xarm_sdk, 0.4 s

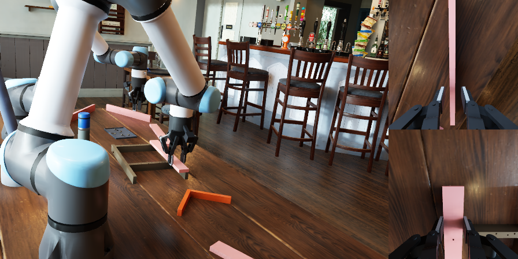R 474 -90 812, 0 0 -100, -99 12 0, 34. L 624 614 827, 0 0 -100, 90 43 0, 31. Camera -118 -1096 1239, 52 81 -27, 85 -52 10
right.set_servo_cartesian([474.5, -89.5, 812.3, 179.9, 0.2, -96.8])
right.set_gripper_position(338)
left.set_servo_cartesian([624.0, 614.5, 826.6, -179.8, -0.2, 115.5])
left.set_gripper_position(306)

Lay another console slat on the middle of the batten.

right.set_servo_cartesian([474.5, -90.3, 810.5, 179.8, 0.2, -96.9])
right.set_gripper_position(201)
left.set_servo_cartesian([622.9, 613.1, 806.4, -180.1, 0.1, 115.5])
left.set_gripper_position(322)
